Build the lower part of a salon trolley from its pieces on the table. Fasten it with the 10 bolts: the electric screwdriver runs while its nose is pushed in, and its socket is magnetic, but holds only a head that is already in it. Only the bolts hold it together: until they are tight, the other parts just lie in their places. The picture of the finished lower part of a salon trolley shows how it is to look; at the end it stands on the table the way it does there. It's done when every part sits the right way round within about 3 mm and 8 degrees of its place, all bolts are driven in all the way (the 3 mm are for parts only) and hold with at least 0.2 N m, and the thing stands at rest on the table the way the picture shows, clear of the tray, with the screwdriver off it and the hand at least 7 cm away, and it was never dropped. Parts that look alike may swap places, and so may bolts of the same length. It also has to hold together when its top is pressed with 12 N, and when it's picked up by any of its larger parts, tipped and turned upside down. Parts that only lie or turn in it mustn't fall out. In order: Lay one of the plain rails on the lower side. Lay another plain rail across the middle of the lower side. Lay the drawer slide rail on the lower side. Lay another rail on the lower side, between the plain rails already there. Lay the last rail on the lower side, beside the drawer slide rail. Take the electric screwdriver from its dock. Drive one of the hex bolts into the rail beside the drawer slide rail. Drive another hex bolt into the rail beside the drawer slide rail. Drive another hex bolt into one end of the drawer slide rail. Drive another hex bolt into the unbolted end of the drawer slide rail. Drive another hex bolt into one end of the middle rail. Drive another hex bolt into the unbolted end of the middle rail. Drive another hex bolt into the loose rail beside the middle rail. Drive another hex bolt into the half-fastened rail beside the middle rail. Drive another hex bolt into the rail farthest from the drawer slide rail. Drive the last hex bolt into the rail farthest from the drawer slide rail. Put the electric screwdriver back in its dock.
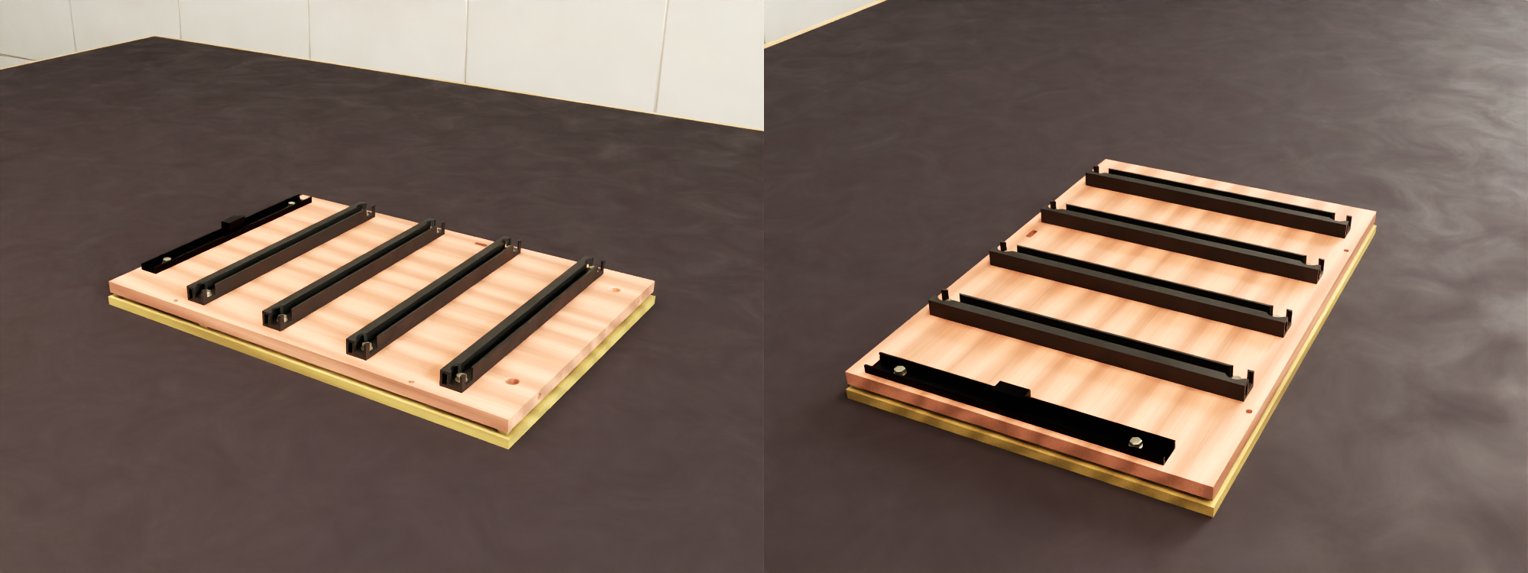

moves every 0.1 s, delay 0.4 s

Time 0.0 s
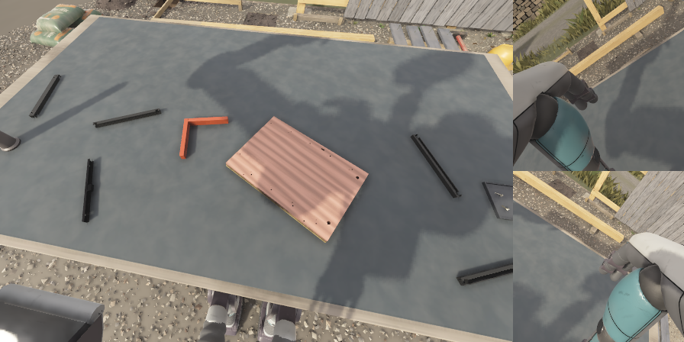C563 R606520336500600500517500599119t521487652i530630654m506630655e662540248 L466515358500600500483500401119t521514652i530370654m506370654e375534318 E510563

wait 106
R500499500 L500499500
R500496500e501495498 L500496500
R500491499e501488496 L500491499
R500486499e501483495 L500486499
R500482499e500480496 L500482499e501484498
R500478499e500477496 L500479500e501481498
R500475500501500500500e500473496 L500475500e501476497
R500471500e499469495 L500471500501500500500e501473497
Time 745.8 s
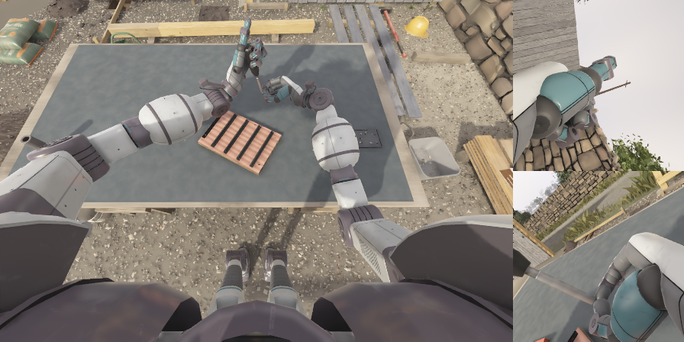C568 R507645397406533493496507600000t524550633i528565635m509555582e581641263 L512592389586452483490518402000t587384598i531450587m507455576e385601297 E500568

R500499500 L500499500
L500497500
Rt501503498 L499495500
L498493500
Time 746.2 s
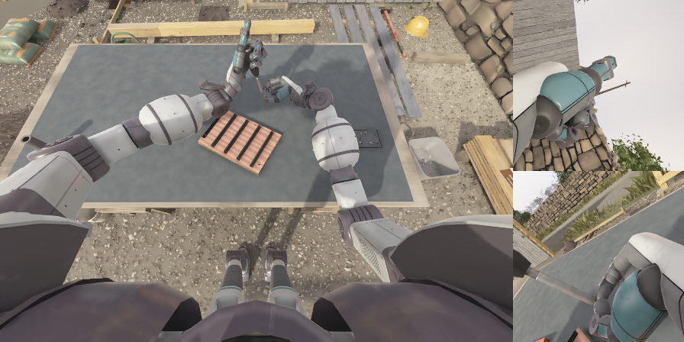C568 R507645397406532493496507600000t524550633i528565635m509555582e581641263 L512592389586452483490518402000t588384598i531450587m507456575e385602297 E500568

L498492500
L498493499500499501500
Rt500503499i500498499 L499495499
Rm500501498 L499497499
hold
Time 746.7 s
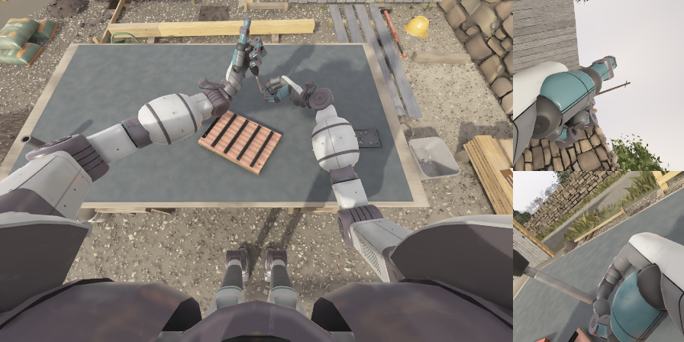C568 R507645397406532493496507600000t524550633i528565634m509555582e581641263 L511590389586452483490518402000t588384598i531450587m507456575e385601297 E500568

Ri501497499m500501497 L500499500
hold
hold
Rt501503498 L500499500
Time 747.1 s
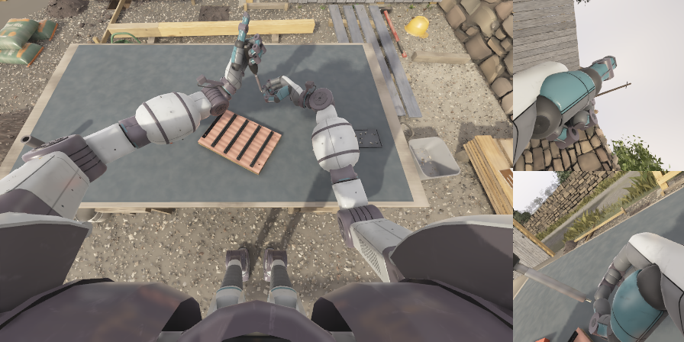C568 R507645397406532493496507600000t524550633i528564634m509555582e581641263 L511589389586452483491518402000t588384598i531450587m507456575e384601297 E500568

hold
Rt501504498i500497499
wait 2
Ri500498499
Rm500500501
Rm500500502
hold
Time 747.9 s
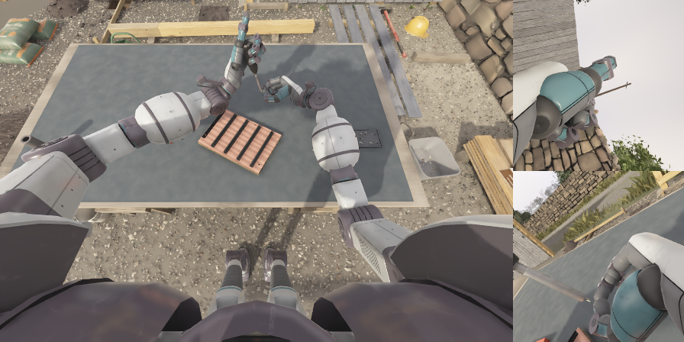C568 R507645397406532493496507600000t524550633i528563634m509556579e581641263 L511588389586452483491518402000t588384598i531450587m507456575e384601296 E500568

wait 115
R503499499 L500498500
R508497499 Le497495503
R516495499t501501499i500501500m500500502 L498497499500500501500
R523495499501498498500t500497500i499506501m500499506 L496497499500500502500
R533494498503496495500t500494500i499509501m500499510 L493500498499500504500
R542494496504494493500m500500505 L491504497499500505500
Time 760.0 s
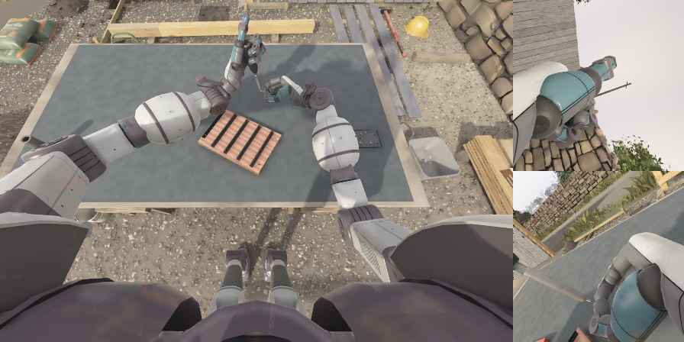C568 R508644397406533493496507600000t524550633i528564634m509556581e582641263 L511588389586452484491518402000t588384598i531450587m507456575e384600297 E500568

R547495493506492491500m500500503 L489509497499500506500
R548497491507490489500m500500504 L488511497499500506500
R549498489507489487500 L487511498499501506500
R551500488507489487500e533483502 L487512498499501506500
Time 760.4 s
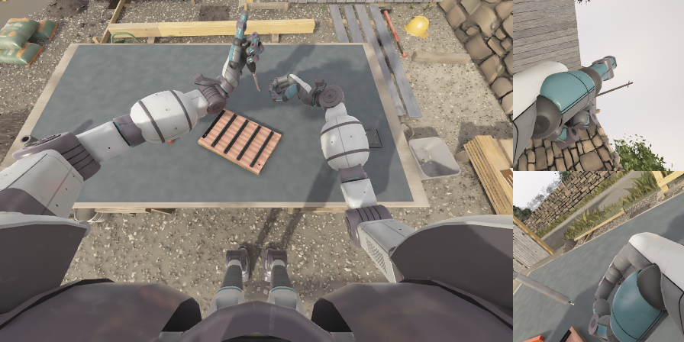C568 R517642397407536492493505600000t524547633i527569635m509555587e588639263 L509588388587454484491517402000t588384598i531450587m507456575e381598296 E500568

R551502488507489488500 L489513498499500506500
R548504488507489488500 L490515498499500506500
R546505488507488487500 L491516497499500505500
R545505488507489487500 L490516498499500505500
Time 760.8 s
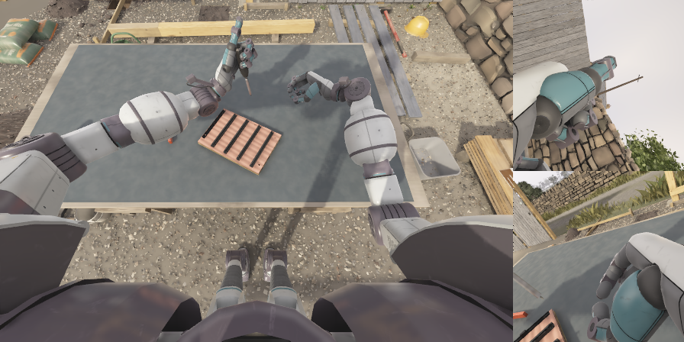C568 R541642392417554484479497598000t524544633i527573635m509555593e607631264 L503593387591461485489513402000t588384598i531450587m507456575e374593294 E500568

R545507488507489487500 L490516498499500505500
R546508487507489488500 L491515498500500505500
R546509487507489488500 L493516498500500505500
R546511487507489488500 L493516498499500504500
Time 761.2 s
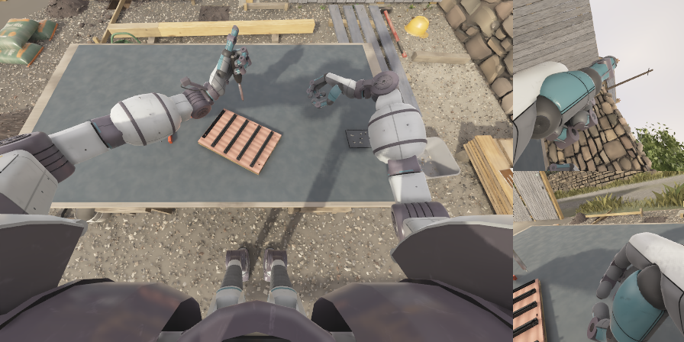C568 R562644387431570478462492592000t524544633i527573635m509555593e619624264 L499600386593468486488511401000t588384598i531450587m507456575e371591292 E500568

R547511488507490487500 L494514498499500503500
R547512488507490487500 L496513498500500503500
R547514488507490488500 L498511498
R546517487507490488500 L500509499
